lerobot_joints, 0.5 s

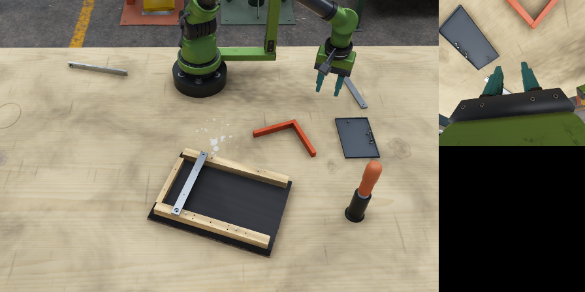R joints -24 30 53 107 -47 67 -88, 161 362 111, 0 0 -100, -35 -94 0, 40. Camera 1101 52 983, -64 1 -77, 1 100 0
{"j1.pos": -24.3, "j2.pos": 30.0, "j3.pos": 52.9, "j4.pos": 107.1, "j5.pos": -47.1, "j6.pos": 67.4, "j7.pos": -88.2, "grip.pos": 42}

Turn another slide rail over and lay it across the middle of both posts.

{"j1.pos": -41.0, "j2.pos": 34.5, "j3.pos": 52.2, "j4.pos": 108.9, "j5.pos": -51.2, "j6.pos": 62.5, "j7.pos": -66.1, "grip.pos": 42}
